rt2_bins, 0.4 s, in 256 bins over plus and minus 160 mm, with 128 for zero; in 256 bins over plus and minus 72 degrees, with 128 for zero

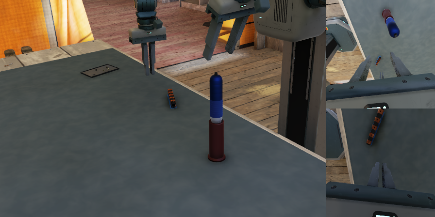R 631 -118 87, 2 -1 -100, 99 -15 2, 10. L 659 344 277, 0 -44 -90, 100 3 -2, 62. Base. Camera 1254 1118 573, -43 -80 -42, -86 50 -6

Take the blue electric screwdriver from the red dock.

0 141 56 129 126 128 147 234 155 158 132 158 127 109 131 128 128 128
